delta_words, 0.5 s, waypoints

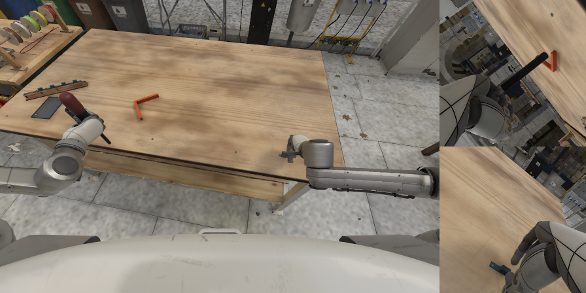R 292 655 367, 0 100 0, 17 0 99, 4, tips 17 36 122, 18 66 123, 7 46 78, -11 43 70. L -458 441 390, -71 7 70, -70 -12 -70, 0, tips 23 -68 113, 22 -45 68, 6 -43 69, -11 -41 63. Base. Head 0 58. Camera 681, 0 85 53, 100 0 0

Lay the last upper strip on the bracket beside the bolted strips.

R left 3 down 16 away 4 ccw 2 open 2t500498501i500502501m500500501r500500501 L right 0 tipaway 0t501497498i500501499m501493495r500496497 B500500500
